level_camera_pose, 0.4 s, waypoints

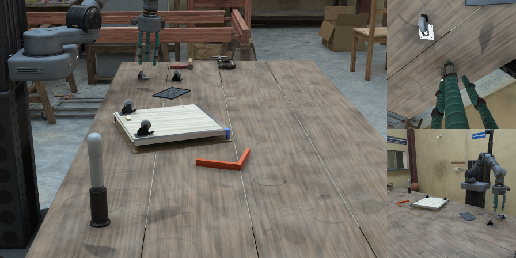R -209 558 2525, -10 100 2, 13 3 -99, 56. Base. Camera 649, 0 33 94, 100 1 0
R448640881490600502513503401056 B500500500

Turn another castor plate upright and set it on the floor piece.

R448658883491600503514504401056
